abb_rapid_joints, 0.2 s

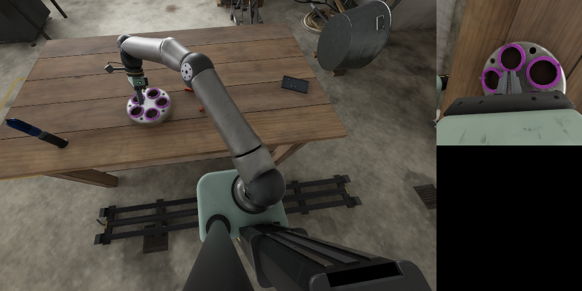R joints -21 65 38 48 -8 85 -71, 516 452 72, -43 19 -88, 83 47 -30, 6. Torso joints 404. Base. Camera -9 142 632, 40 -5 -91, -13 -99 0
MoveAbsJ [-21.5,65.1,38.0,47.7,-8.1,85.2,-71.4], vmax, fine, tool0;
g_MoveTo 5.9;
Set_torso [403.9];
Set_base [0.0,0.0,0.0];

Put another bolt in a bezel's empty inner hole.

MoveAbsJ [-21.5,65.2,38.0,47.6,-8.1,85.1,-71.4], vmax, fine, tool0;
g_MoveTo 0.0;
